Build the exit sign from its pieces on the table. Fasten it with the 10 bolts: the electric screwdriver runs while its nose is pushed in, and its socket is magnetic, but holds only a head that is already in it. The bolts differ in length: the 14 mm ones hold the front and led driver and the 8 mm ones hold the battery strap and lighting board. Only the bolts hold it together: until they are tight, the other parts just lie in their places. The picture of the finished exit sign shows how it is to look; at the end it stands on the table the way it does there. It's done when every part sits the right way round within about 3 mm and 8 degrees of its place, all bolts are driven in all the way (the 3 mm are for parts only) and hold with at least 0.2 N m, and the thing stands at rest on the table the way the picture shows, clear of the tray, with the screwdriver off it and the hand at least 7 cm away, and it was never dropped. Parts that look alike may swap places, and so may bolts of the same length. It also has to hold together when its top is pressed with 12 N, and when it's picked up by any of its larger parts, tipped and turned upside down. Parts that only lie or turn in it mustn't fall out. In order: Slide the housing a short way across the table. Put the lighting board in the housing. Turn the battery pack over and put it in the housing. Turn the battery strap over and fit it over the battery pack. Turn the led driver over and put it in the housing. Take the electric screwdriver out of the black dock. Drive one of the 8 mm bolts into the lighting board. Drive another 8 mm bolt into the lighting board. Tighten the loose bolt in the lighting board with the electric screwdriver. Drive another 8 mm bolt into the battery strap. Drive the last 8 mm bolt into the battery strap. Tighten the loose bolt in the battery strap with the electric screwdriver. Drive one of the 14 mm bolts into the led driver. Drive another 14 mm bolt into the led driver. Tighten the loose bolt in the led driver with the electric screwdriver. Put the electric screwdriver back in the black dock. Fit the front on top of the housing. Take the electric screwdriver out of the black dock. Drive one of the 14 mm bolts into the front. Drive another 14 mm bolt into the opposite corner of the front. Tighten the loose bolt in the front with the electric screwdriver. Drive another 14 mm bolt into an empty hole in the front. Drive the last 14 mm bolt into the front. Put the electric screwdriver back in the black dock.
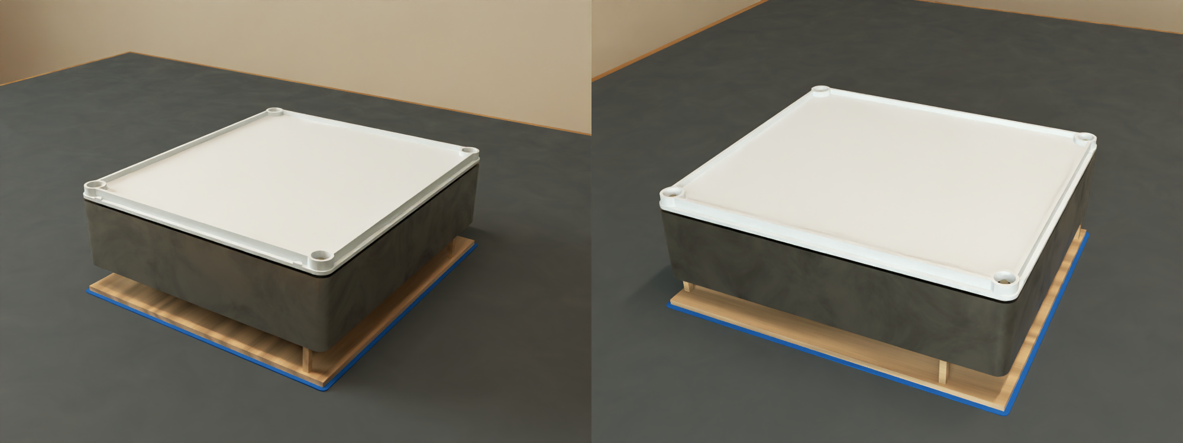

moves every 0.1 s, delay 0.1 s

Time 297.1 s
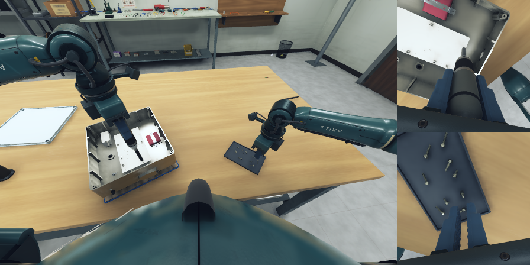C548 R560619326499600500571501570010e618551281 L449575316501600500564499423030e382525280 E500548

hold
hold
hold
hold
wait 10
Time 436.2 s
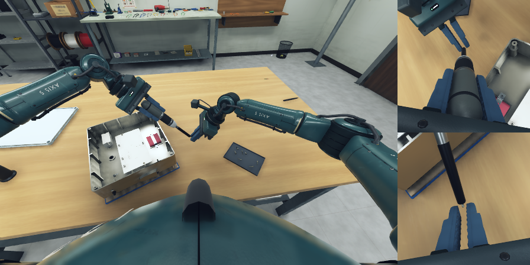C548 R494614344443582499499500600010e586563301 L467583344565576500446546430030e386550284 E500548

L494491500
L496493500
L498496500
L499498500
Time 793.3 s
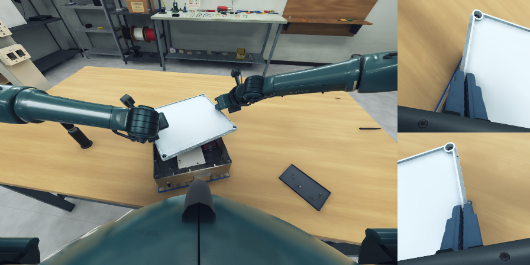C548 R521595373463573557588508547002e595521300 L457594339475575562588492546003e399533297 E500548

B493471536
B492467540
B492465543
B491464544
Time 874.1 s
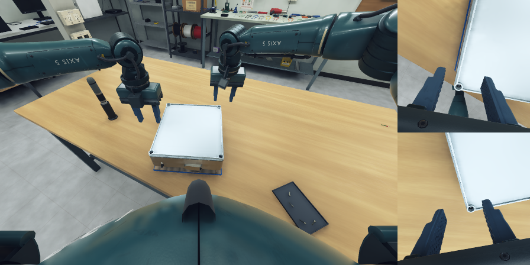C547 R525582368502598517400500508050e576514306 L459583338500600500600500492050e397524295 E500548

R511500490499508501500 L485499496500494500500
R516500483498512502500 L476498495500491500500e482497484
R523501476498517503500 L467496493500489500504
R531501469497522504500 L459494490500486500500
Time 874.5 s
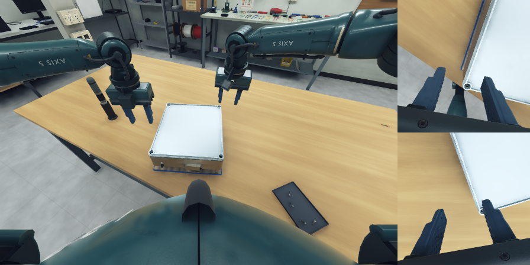C548 R530582363502599515402498521050e581513304 L452582336501600500600499501050e393523291 E500548

R536501465497525504500 L453493488500483500500
R537501462496527503500 L450494487500482500497
R536501462496528503500e536493474 L449495488500482500500
R537502464496528503500 L448496488500482500500
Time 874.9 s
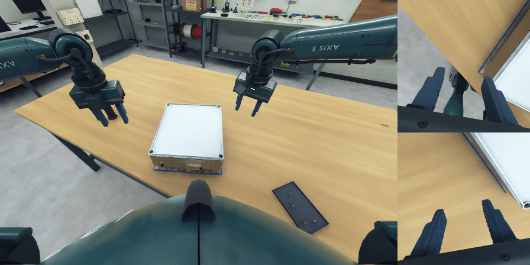C547 R545583348501599511417495555050e597510296 L432579331501600500597499525051e381524278 E500548

R538503464496528503500 L448496489499482501500
R538504462496528503500 L448496489499482501500
R536504462496527502500e536514466 L448495490500482501500
R534502462495526501500 L448495491500482500505
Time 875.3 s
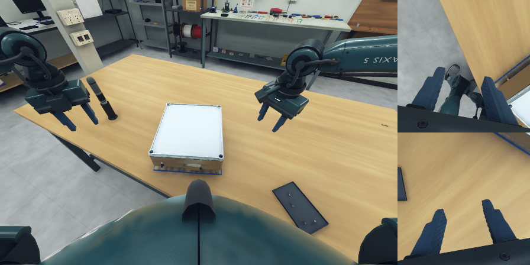C548 R560584333500600506446495584050e613510282 L410578326501600500587499549051e372528263 E500548

R530501466496523501500e528520467 L448495492500482500500
R525501472497520500500 L447495492500482500497
R519501478497515500500 L447495491500482501500
R513500486498510500500 L448495492500482501500
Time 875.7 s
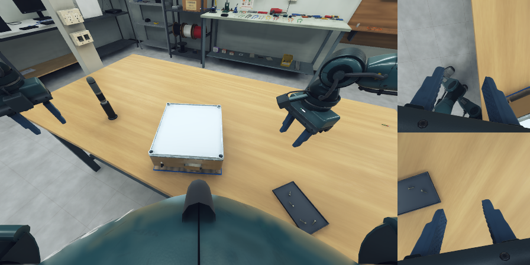C547 R572584319500600501475499597050e625517268 L388575323501600501571499571053e368531252 E500548

R508500492499506500500 L449496492500482501500
R504500497 L449496490499482500500
L449495489499482500500
L449495488500482500505
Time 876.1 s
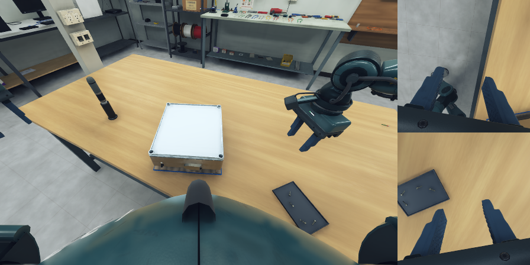C547 R575584316499600500483500598050e628520263 L366573319501600500550499587053e367533246 E500548

L449495488500482501500
L448495489500482501500
L447495491500482501497
L448496491500482501500e502492511
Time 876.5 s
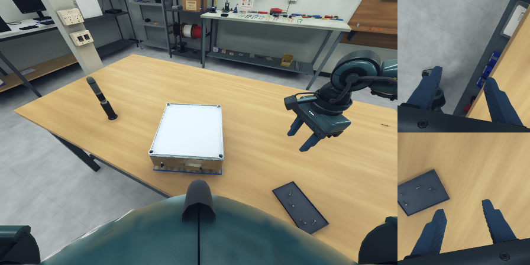C547 R575584316500600500482500598050e628519264 L344571314501600500526499597058e367533244 E500548

Re500501501 L450497491500483501500
L451496491500483501500
L455496491500485501500
L462497492500487501500
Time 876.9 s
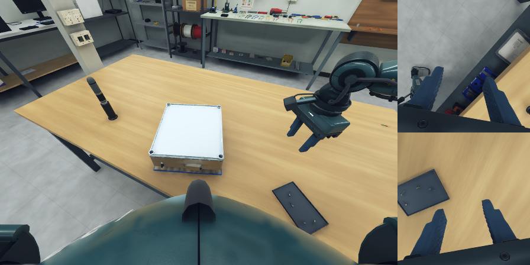C547 R575585316500600500482500598050e628520264 L323570309501600500500500600055e368531250 E500548

L471498493500490501504
L480498496500493501500
L488498498
L495498500500499501497
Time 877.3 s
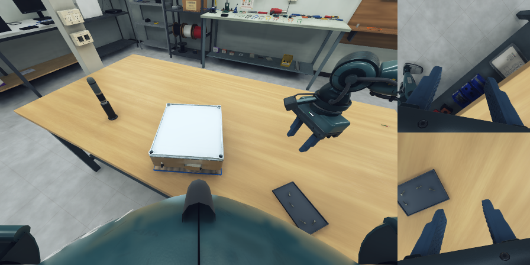C547 R575585316500600500482500598050e628520264 L312569306501600501487499599059e373526264 E500548

hold
hold
L500500501
hold
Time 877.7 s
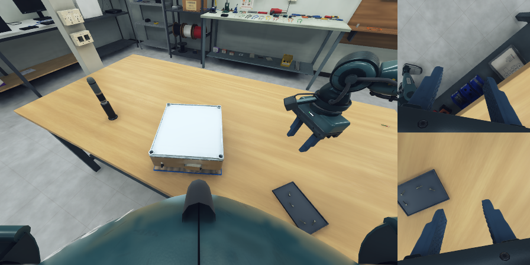C547 R575585316500600500482500598050e628520264 L312569306501600501487499599056e375525268 E500548

hold
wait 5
B500501496
B499503485
B499505471
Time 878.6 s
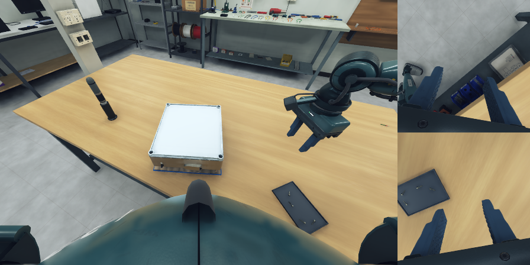C547 R575585316500600500482500598050e628520264 L312569306500600501487499599056e375525267 E500548

B498508457
B498510446
B497512436
B497513429
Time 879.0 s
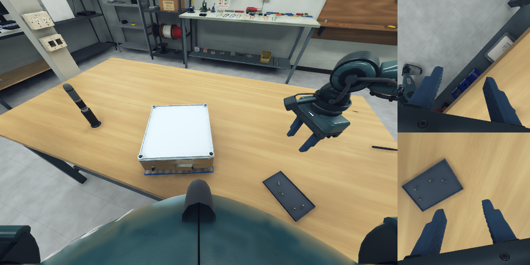C547 R575585316500600500482500598050e628520267 L312569307500600501487499599056e374525265 E500548

B497513425
B497514423
B497514423
B497513427
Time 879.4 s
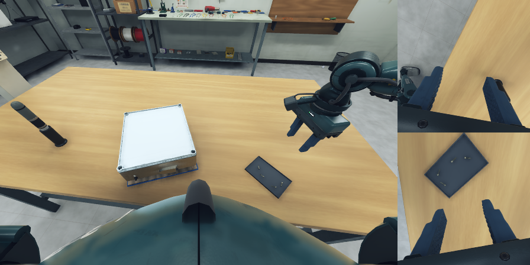C548 R575585316499600500482500598050e627520267 L312569306500600501487499599056e374525264 E500548

B497512433
B498511442
B498509451
B498506464
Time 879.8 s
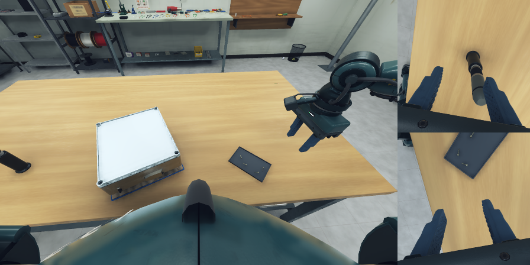C547 R575585316499600500482500598050e628520266 L312569306500600501487500599056e374525266 E500548

B499504478
hold
hold
hold
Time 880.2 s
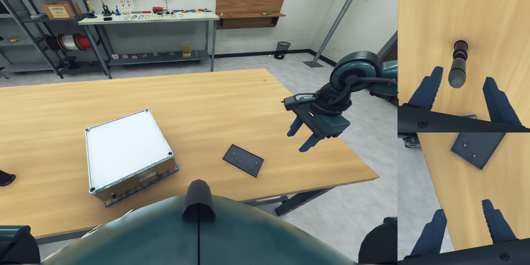C547 R575585316499600500482500598050e628520263 L312569306500600500487500599056e375525268 E500548

hold
hold
hold
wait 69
L501501500
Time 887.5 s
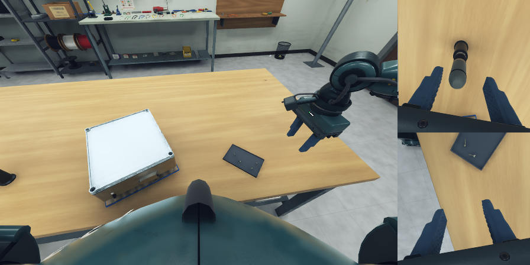C547 R575585316500600500482500598050e628520264 L312569306500600501487499599056e375525268 E500548

L504504500
L508509499
L511515498
L512521497
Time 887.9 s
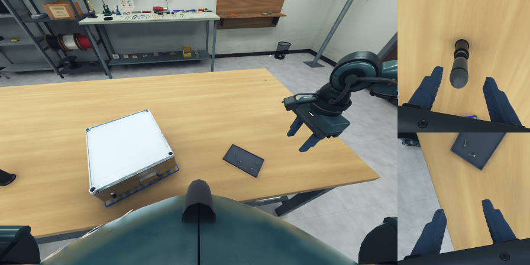C547 R575585316500600500482500598050e628520264 L314571306500600501487500599056e371528260 E500548

L509527497
L506530497
L502530498
L500527499
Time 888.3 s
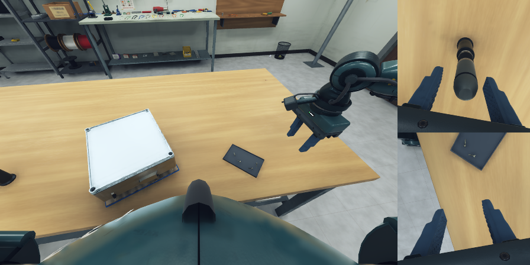C547 R575585316500600500482500598050e628520264 L317583305500600501487499599056e368533250 E500548

L500521500
L500515501
L500510502
L500506502
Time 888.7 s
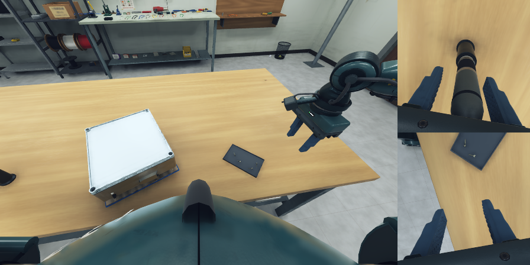C547 R575585316500600500482500598050e628520264 L317591305500600501487499599056e368535250 E500548

hold
hold
L500500500500500500460
L500500500500500500460
L500500500500500500460
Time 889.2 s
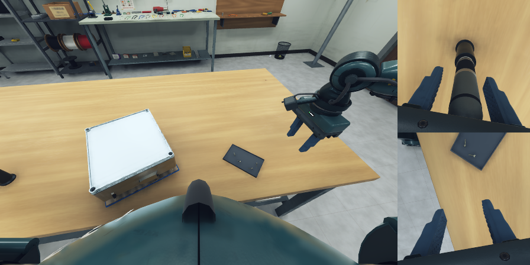C547 R575585316500600500482500598050e628520264 L317592306501600501487499599055e368535250 E500548

hold
hold
hold
hold
